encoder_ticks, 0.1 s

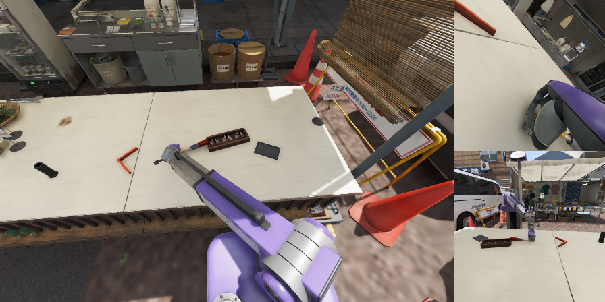R joints -39 69 193 -35 -35 44, 665 432 756, 11 -6 -99, 96 27 9, 0, tips 18 43 103, 20 54 102, 7 33 74, -8 30 67, -17 31 60. Torso joints 683. Base. Head -5 54. Camera 29 166 1653, 58 -5 -81, -9 -100 0
1603,2838,193,1655,1645,2550,0,18,43,103,20,54,102,7,33,74,-8,30,67,-17,31,60,683,0,0,2048,1991,2662

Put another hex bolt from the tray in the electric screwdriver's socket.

1601,2833,190,1630,1657,2558,0,18,44,102,20,52,101,7,33,75,-8,30,66,-16,31,61,683,0,0,2048,1990,2662
